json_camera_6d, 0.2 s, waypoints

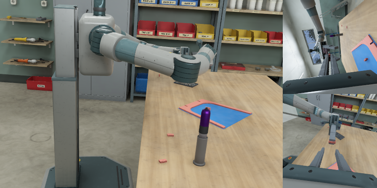R 279 -134 1727, -14 25 96, 99 1 15, 46. L 278 -175 1756, 12 33 -94, -6 94 32, 7. Base. Camera 632, 6 -94 -33
{"right": {"position": [0.279, -0.134, 1.727], "rotation": [-0.022, -0.969, 0.245, 0.989, 0.015, 0.146], "gripper": 0.046}, "left": {"position": [0.278, -0.175, 1.756], "rotation": [-0.991, -0.014, -0.134, -0.057, 0.944, 0.324], "gripper": 0.007}, "base": [0.000, 0.000, 0.000]}

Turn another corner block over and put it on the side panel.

{"right": {"position": [0.282, -0.147, 1.722], "rotation": [0.020, -0.999, -0.046, 0.990, 0.013, 0.142], "gripper": 0.046}, "left": {"position": [0.278, -0.175, 1.756], "rotation": [-0.991, -0.014, -0.134, -0.057, 0.945, 0.323], "gripper": 0.000}, "base": [0.000, 0.000, 0.000]}
